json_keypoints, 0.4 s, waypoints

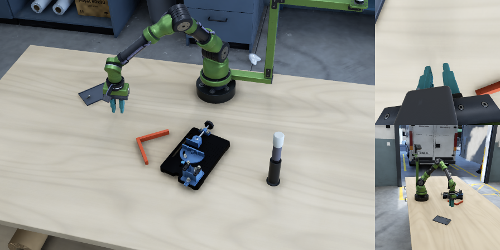R 259 -346 64, -1 -9 -100, -17 98 -9, 23. Camera 1487 334 1287, -68 -22 -70, -26 97 -5
{"arm": {"points": [259.9, -334.7, 183.1, 262.8, -366.6, 65.5, 255.6, -324.6, 61.7]}}

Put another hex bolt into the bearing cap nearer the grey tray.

{"arm": {"points": [177.8, -476.4, 166.4, 170.7, -498.9, 46.8, 183.8, -458.2, 46.0]}}
